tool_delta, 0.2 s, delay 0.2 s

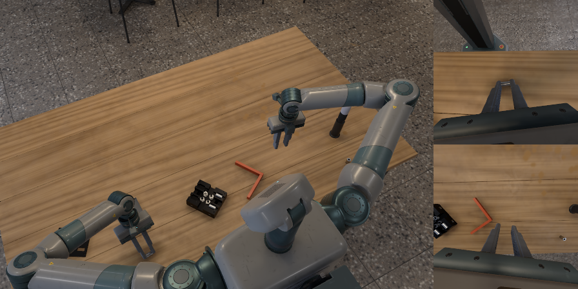R 261 1225 841, 0 100 0, 96 0 29, 31. L -247 1382 458, 25 90 -34, -81 0 -58, 25. Base. Camera 1403, 1 83 56, 100 -1 0

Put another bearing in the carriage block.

R500500500 L512497470500500502475 B500500500
